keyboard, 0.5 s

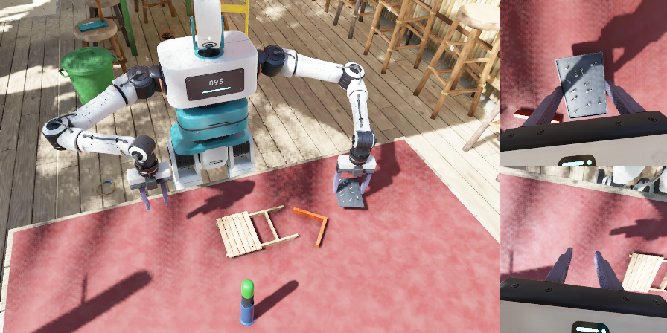R -301 1019 805, 0 100 0, 95 0 32, 49. L 401 1126 968, 0 100 -1, 100 0 -2, 96. Base. Camera 1186, 1 72 69, 100 -1 0

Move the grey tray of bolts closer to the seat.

L> a71 f4 w28 q15 x10
